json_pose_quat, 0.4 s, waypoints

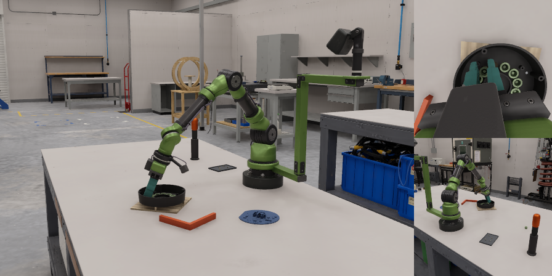R 516 81 50, 34 -16 -93, -40 -91 1, 19. Camera 932 1552 513, -39 -90 -17, -92 40 0
{"arm": {"position": [0.516, 0.081, 0.050], "rotation": [0.044, 0.961, -0.202, 0.185], "gripper": 0.019}}

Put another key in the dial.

{"arm": {"position": [0.516, 0.082, 0.048], "gripper": 0.010}}
